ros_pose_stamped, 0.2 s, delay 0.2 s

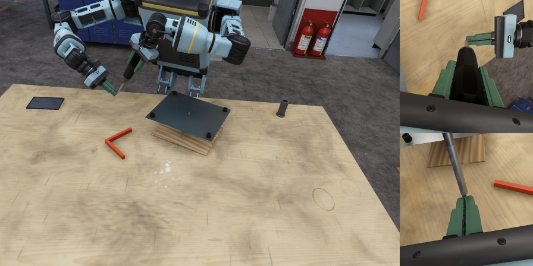R 469 -158 140, 0 79 -62, 100 1 0, 2. L 470 -54 298, 0 -50 -87, -35 -81 47, 33. Base. Camera 1400 411 837, -75 -13 -65, -25 96 10
right_pose: {position: {x: 0.4694, y: -0.1578, z: 0.1397}, orientation: {x: -0.634, y: -0.637, z: -0.309, w: 0.311}}
right_gripper: {position: 0.0017}
left_pose: {position: {x: 0.4703, y: -0.0539, z: 0.2975}, orientation: {x: 0.951, y: -0.171, z: 0.043, w: 0.254}}
left_gripper: {position: 0.0333}
base: {forward: 0.0000, left: 0.0000, turn_left: 0.000}

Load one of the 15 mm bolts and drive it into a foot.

right_pose: {position: {x: 0.4701, y: -0.1569, z: 0.1408}, orientation: {x: -0.633, y: -0.637, z: -0.311, w: 0.312}}
right_gripper: {position: 0.0003}
left_pose: {position: {x: 0.4692, y: -0.0547, z: 0.2971}, orientation: {x: 0.966, y: -0.032, z: 0.005, w: 0.258}}
left_gripper: {position: 0.0000}
